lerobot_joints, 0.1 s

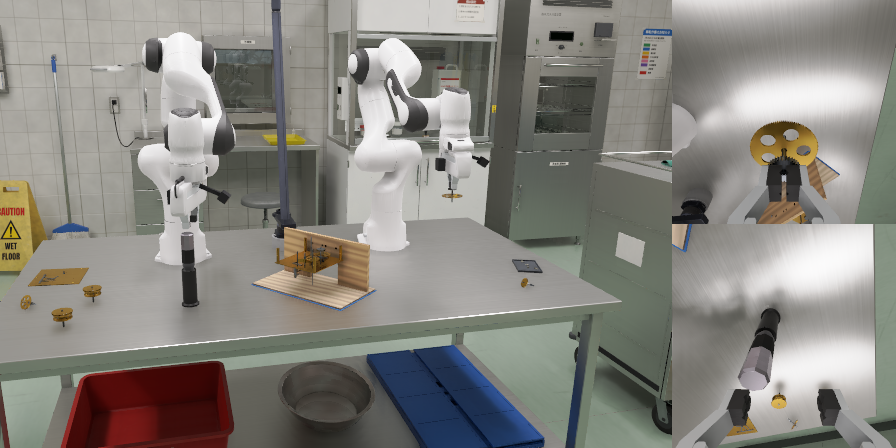R joints -14 -12 16 145 5 46 -72, 500 -339 249, 0 0 -100, 95 -32 0, 52. L joints -12 -32 0 155 -1 55 71, 413 443 299, 2 2 -100, 99 -12 2, 3. Camera 2079 -364 663, -93 25 -26, 25 97 2
{"right_j1.pos": -13.7, "right_j2.pos": -12.1, "right_j3.pos": 16.3, "right_j4.pos": 145.2, "right_j5.pos": 5.0, "right_j6.pos": 46.3, "right_j7.pos": -72.4, "right_grip.pos": 65, "left_j1.pos": -12.5, "left_j2.pos": -31.6, "left_j3.pos": -0.3, "left_j4.pos": 154.9, "left_j5.pos": -1.4, "left_j6.pos": 55.4, "left_j7.pos": 71.1, "left_grip.pos": 4}

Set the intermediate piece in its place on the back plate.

{"right_j1.pos": -13.7, "right_j2.pos": -12.2, "right_j3.pos": 16.3, "right_j4.pos": 145.2, "right_j5.pos": 5.1, "right_j6.pos": 46.3, "right_j7.pos": -72.5, "right_grip.pos": 65, "left_j1.pos": -8.0, "left_j2.pos": -31.5, "left_j3.pos": 3.9, "left_j4.pos": 155.0, "left_j5.pos": 1.4, "left_j6.pos": 55.2, "left_j7.pos": 73.1, "left_grip.pos": 5}
